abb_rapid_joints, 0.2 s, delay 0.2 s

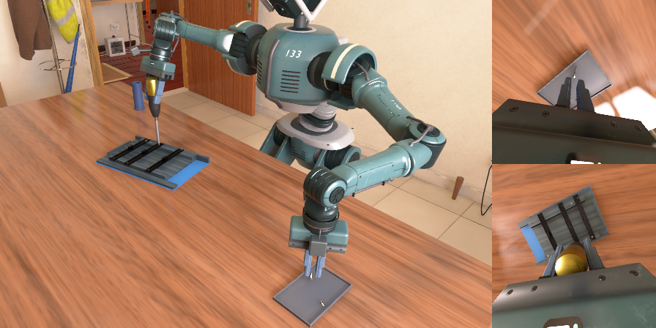R joints 112 71 -96 129 -91 84 -128, 406 -267 192, 34 3 -94, 10 -100 0, 37. L joints 64 65 -63 79 -101 91 -130, 485 461 39, 0 0 -100, -62 78 0, 12. Torso joints 289. Base. Camera 1020 808 647, -60 -63 -50, -73 69 2
T_ROB_R: MoveAbsJ [111.8,71.2,-96.2,128.5,-91.2,84.5,-128.2], vmax, fine, tool0;
T_ROB_R: g_MoveTo 37.1;
T_ROB_L: MoveAbsJ [63.7,64.7,-62.9,78.9,-101.3,90.8,-130.3], vmax, fine, tool0;
T_ROB_L: g_MoveTo 11.6;
Set_torso [288.8];
Set_base [0.0,0.0,0.0];

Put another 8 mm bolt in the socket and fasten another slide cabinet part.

T_ROB_R: MoveAbsJ [111.7,70.9,-96.1,128.9,-90.9,84.3,-127.5], vmax, fine, tool0;
T_ROB_R: g_MoveTo 0.0;
Set_base [0.0,-0.1,0.0];
